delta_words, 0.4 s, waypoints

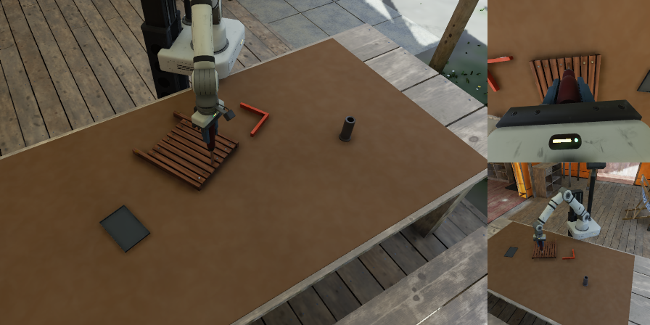R -104 912 838, 0 100 0, -55 0 -84, 34. Base. Camera 1849, 0 78 62, 100 -1 0

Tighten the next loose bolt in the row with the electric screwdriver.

R down 6 tipaway 0 close 34 B500500500
